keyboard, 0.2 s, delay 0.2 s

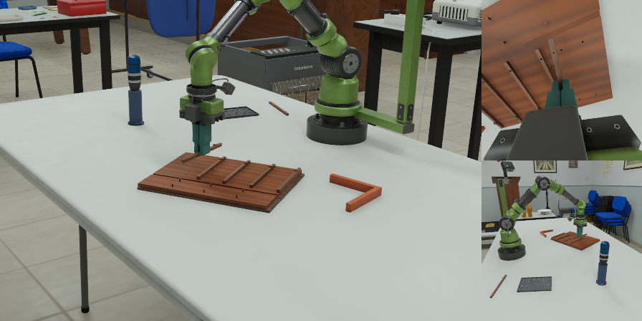R -82 531 1587, 1 100 0, -84 1 54, 6. Camera 598, 1 33 94, 100 -2 0

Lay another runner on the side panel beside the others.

> a4 f3 w5 q3 j1 x5
